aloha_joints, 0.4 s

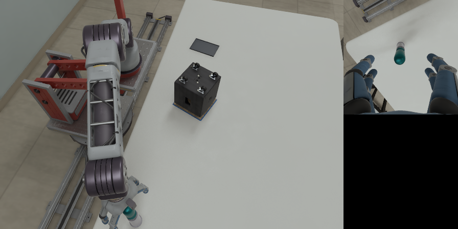R joints 67 49 50 0 80 -136, 588 -664 246, 0 0 -100, 36 93 0, 116, tips 18 -66 148, 18 66 148, -18 66 148, -18 -66 148. Torso joints 355. Base. Camera 764 -795 1001, -14 52 -84, 96 27 0
[1.162, 0.861, 0.881, 0.004, 1.402, -2.368, 0.92, 0.018, -0.066, 0.148, 0.018, 0.066, 0.148, -0.018, 0.066, 0.148, -0.018, -0.066, 0.148, 0.355, 0.000, 0.000, 0.000]

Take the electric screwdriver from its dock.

[1.163, 0.861, 0.882, 0.004, 1.402, -2.368, 1.00, 0.018, -0.074, 0.146, 0.018, 0.073, 0.147, -0.018, 0.073, 0.147, -0.018, -0.073, 0.147, 0.355, 0.000, 0.000, 0.000]
